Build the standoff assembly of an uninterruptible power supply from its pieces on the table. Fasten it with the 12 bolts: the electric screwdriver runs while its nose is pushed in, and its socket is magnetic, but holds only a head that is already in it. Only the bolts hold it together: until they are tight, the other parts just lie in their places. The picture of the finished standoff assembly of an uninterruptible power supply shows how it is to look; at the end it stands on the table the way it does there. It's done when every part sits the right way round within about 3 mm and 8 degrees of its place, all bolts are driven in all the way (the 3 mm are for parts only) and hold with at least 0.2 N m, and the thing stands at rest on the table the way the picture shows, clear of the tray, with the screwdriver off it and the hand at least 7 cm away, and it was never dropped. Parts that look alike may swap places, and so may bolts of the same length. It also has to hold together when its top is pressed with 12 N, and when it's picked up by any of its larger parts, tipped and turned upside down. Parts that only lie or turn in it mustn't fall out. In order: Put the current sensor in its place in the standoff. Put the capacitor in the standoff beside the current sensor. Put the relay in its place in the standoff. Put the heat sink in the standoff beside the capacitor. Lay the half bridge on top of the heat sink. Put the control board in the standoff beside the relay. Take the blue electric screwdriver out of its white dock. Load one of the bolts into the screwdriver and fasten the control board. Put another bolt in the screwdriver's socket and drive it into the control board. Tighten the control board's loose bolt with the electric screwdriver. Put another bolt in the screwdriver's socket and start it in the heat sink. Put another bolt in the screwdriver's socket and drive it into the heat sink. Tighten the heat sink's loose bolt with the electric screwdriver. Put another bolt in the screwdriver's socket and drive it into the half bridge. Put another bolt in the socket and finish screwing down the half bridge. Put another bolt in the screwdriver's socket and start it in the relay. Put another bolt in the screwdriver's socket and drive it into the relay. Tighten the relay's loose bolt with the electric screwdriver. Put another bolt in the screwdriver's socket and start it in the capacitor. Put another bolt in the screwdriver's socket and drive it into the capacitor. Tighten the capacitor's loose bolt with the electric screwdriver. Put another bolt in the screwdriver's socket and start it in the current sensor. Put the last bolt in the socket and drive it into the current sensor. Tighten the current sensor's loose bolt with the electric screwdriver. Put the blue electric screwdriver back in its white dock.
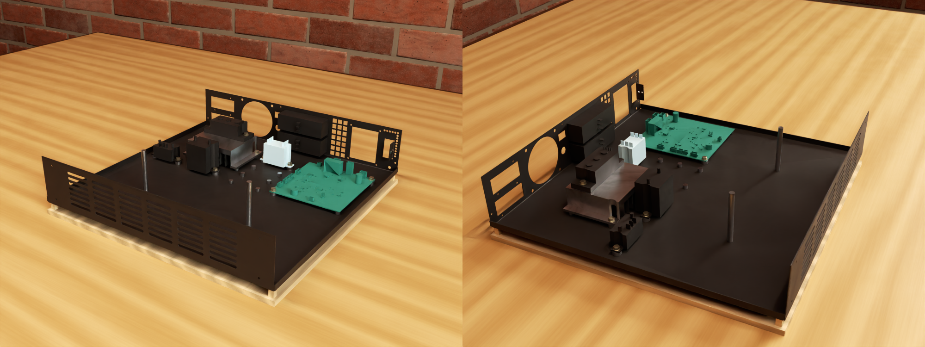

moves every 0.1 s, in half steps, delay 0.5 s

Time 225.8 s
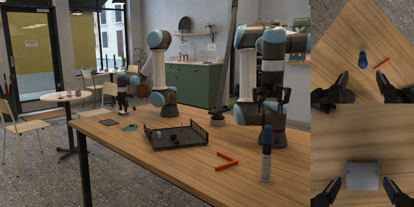C513 R431637776499600500555500416085 L609572499500600500401500514060

R500512500
R498506501
hold
R500500500
